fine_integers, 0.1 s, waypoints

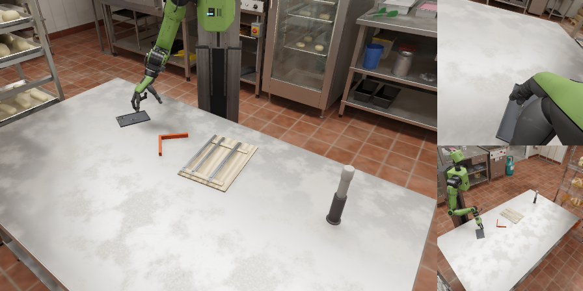R 424 -293 77, 15 22 -96, 51 -85 -12, 96, tips 15 -12 123, 23 104 125, 6 106 125, -10 40 66. Base. Camera 1760 153 845, -80 -7 -59, -8 100 0
42358,-29338,7737,-28458,-7665,-3047,9600,1506,-1221,12286,2322,10424,12481,625,10594,12528,-1021,3975,6638,0,0,0

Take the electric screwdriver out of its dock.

42448,-29323,7792,-28419,-7676,-3053,9600,1510,-1184,12244,2343,10608,12407,632,10615,12524,-1019,3975,6648,1,1,-5
